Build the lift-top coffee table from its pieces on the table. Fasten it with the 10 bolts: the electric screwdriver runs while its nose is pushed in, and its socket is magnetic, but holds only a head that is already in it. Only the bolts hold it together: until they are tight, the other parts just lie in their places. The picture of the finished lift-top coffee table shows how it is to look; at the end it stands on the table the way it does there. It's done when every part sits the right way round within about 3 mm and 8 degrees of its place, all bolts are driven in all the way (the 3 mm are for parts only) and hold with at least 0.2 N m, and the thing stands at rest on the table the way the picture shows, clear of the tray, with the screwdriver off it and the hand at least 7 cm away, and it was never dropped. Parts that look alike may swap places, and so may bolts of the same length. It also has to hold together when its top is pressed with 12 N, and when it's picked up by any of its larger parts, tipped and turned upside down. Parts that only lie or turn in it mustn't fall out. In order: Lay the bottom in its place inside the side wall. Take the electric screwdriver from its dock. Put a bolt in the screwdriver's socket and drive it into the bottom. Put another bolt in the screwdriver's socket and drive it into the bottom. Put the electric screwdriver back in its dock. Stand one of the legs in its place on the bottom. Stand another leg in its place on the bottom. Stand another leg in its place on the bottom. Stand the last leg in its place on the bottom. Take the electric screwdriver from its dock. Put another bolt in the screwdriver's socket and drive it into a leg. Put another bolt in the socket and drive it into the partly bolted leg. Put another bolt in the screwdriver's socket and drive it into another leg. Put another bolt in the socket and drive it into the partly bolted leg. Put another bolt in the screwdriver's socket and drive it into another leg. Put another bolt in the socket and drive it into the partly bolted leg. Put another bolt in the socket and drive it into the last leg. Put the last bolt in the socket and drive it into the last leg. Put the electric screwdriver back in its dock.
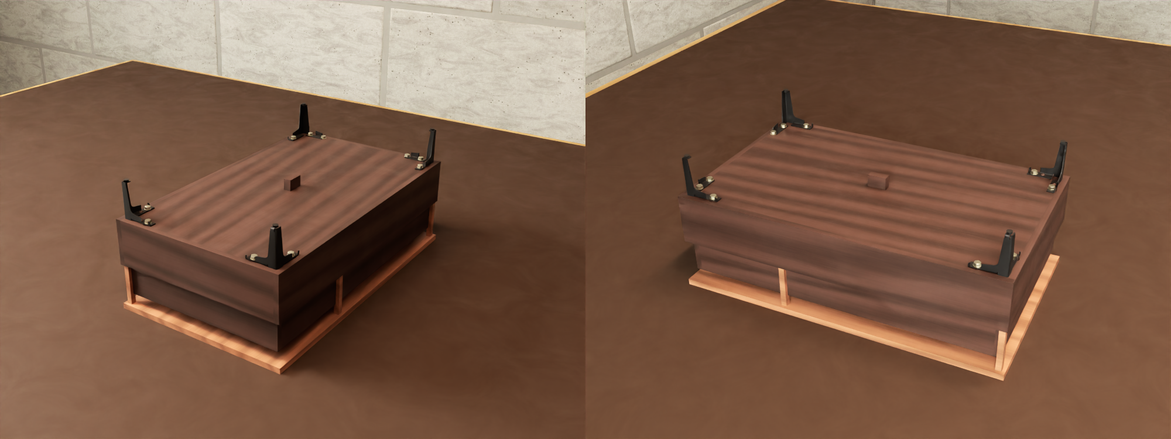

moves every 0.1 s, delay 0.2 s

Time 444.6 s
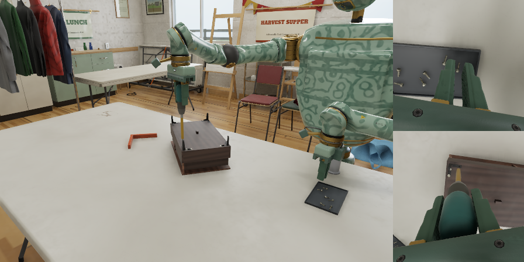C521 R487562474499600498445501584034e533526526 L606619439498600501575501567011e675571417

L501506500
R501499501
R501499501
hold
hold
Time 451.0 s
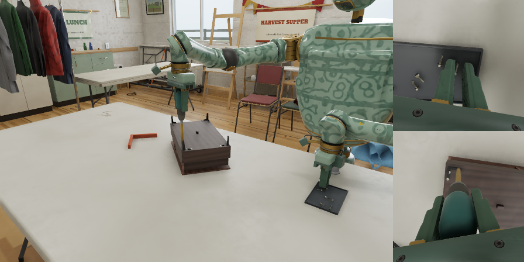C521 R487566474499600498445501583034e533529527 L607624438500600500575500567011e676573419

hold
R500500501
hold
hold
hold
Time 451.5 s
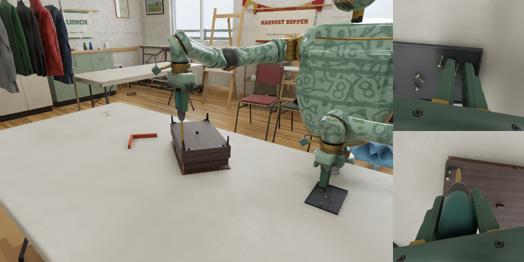C521 R487566474499600498445501583034e533529527 L607624438500600500575500567011e676573419

hold
hold
hold
hold
hold
hold
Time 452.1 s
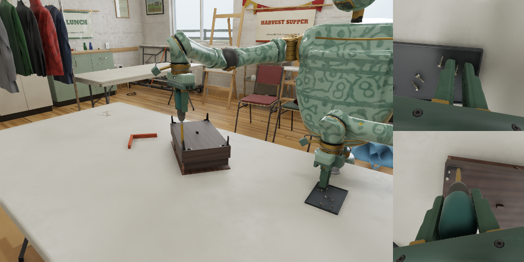C521 R487567474499600499445501583034e533529527 L607624438500600500575500567011e676573419

hold
hold
hold
hold
hold
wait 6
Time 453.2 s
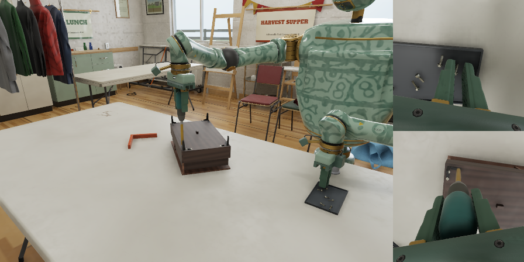C521 R487567474499600499445501583034e533529527 L607624438500600500575500567011e676573419

hold
hold
hold
hold
hold
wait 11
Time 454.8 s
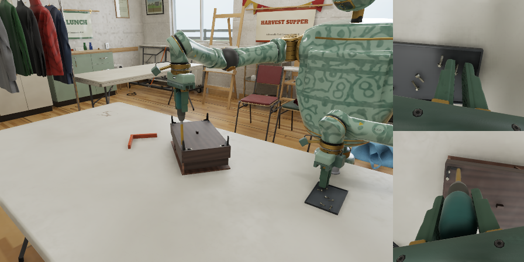C521 R487567474499600499445501583034e533529527 L607624438500600500575500567011e676573419

hold
hold
hold
hold
hold
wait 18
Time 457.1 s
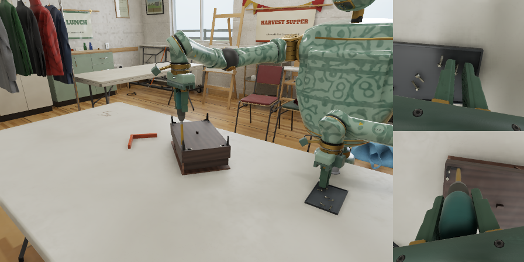C521 R487567474499600499445501583034e533529527 L607624438500600500575500567011e676573419

hold
L501500500
R501501500 L500503500
R501503500 L499505500
R501504500 L499505500
R501504501 L500504500
R500504501 L500502501
R500506501 L500501501
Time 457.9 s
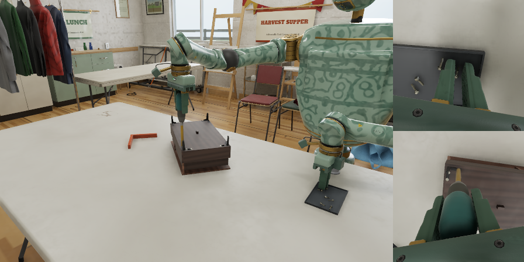C521 R487568474499600499445500583034e533530527 L607626438500600500575500567011e676574419

hold
hold
L500500500500500501489
hold
L500500500500500500500
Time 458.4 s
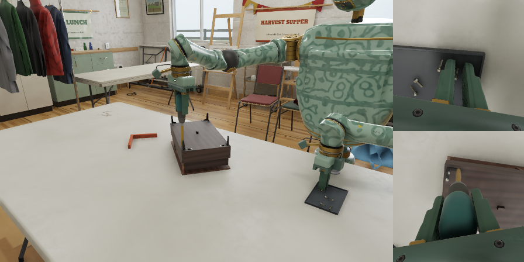C521 R487569474499600498445501583034e533531527 L607627438500600500575500567011e676574420

hold
hold
hold
hold
hold
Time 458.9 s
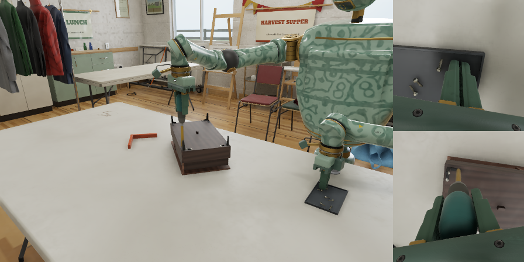C521 R487569474499600498445501583034e533531527 L607627438500600500575500566001e677574420

hold
hold
hold
hold
hold
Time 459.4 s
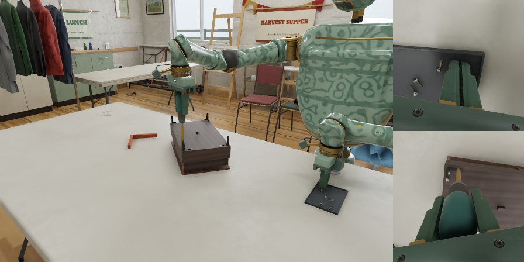C521 R487569474499600498445501583034e533531527 L607627438500600500575500566001e677574420

R500504501
hold
hold
hold
R500504500
